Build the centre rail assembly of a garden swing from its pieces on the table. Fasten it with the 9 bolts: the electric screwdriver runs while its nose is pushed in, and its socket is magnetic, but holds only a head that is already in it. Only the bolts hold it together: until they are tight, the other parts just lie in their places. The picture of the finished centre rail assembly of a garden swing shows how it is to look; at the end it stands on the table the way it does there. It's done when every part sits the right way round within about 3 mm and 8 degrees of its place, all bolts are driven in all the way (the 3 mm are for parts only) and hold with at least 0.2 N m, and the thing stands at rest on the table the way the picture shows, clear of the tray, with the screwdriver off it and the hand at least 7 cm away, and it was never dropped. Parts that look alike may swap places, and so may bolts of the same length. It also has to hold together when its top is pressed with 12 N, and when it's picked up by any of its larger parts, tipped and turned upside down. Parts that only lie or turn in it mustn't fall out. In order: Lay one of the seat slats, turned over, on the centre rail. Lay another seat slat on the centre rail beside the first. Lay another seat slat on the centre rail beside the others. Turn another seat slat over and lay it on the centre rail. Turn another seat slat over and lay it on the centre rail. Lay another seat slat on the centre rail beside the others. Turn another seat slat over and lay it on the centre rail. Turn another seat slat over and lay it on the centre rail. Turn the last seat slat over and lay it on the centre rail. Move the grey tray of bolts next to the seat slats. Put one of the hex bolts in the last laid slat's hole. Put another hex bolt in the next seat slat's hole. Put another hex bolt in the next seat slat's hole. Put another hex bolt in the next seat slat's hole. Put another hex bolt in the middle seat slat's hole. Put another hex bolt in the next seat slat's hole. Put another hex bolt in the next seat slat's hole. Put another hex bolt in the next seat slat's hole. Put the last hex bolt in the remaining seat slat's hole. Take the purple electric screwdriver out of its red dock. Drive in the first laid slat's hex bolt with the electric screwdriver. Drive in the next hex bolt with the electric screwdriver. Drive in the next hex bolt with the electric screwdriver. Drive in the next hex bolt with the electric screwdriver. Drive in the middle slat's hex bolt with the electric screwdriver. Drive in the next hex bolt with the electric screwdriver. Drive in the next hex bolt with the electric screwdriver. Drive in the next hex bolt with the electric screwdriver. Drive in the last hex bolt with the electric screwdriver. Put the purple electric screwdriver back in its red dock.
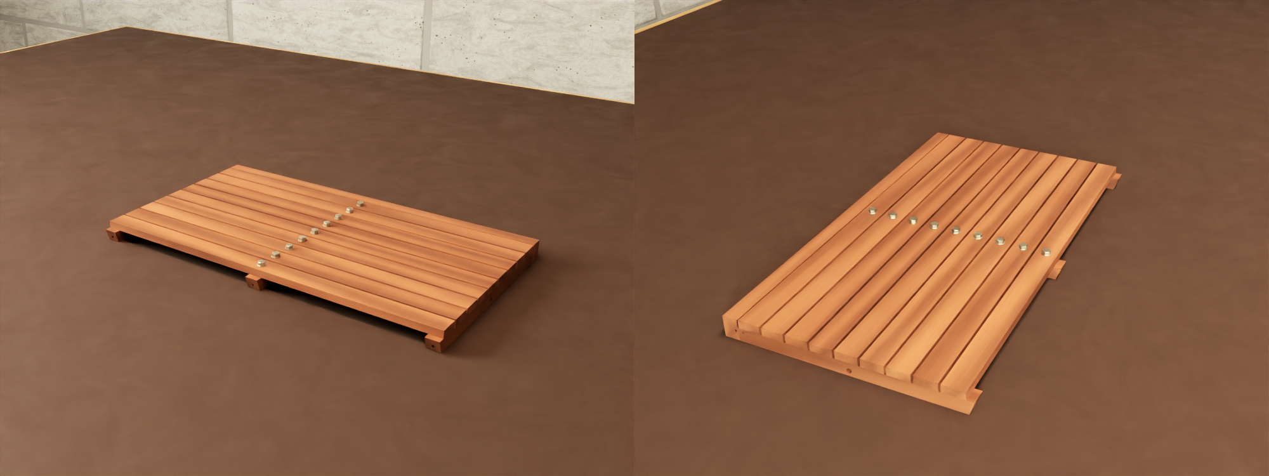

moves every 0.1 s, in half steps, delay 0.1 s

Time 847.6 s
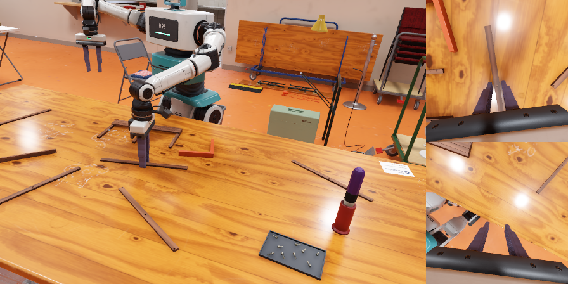C526 R356603634502600502400502499044e336528705 L447645486501600502492502400026e497558541

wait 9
L500498500
L500494500
L500494500
L500496500
hold
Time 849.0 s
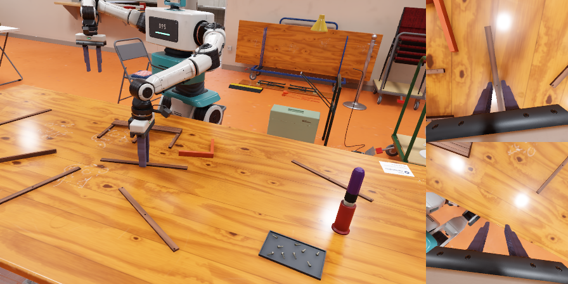C526 R356603634502600502400502499044e336528705 L447644486500600502492502400025e497558541

L500500498500498500475
hold
L500500502
hold
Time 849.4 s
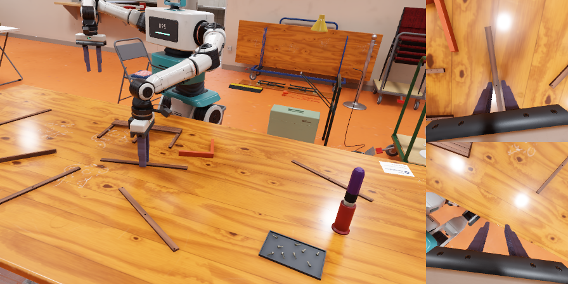C526 R356603634502600502400502499044e336528705 L447644486500600502493502400025e497558541

hold
hold
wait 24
L500492500
L500474500
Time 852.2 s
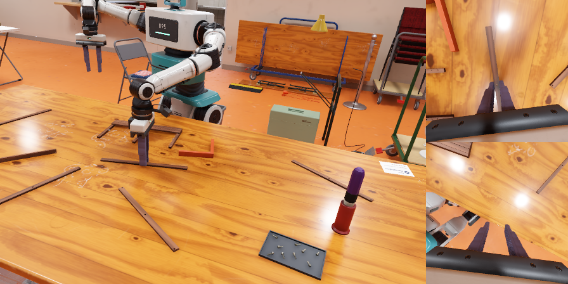C526 R356603634502600502400502499044e336528705 L447644486500600502493502400015e498558541

L499460504500504500500
L498456510500512500500
L497462516500522498500
L495472523500534498500
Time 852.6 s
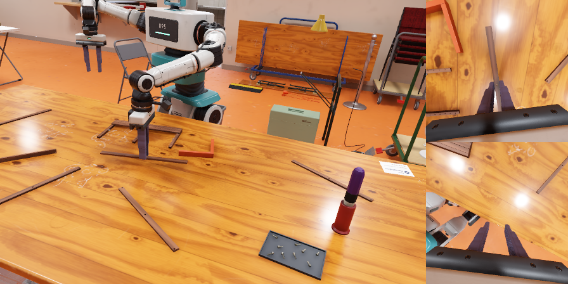C526 R356603634502600502400502499044e336528705 L447636487500600502488502401015e500554540

L493484531502544500500
L493490535502550500500
L492496539500554500500
L494498540500556500500e518490500
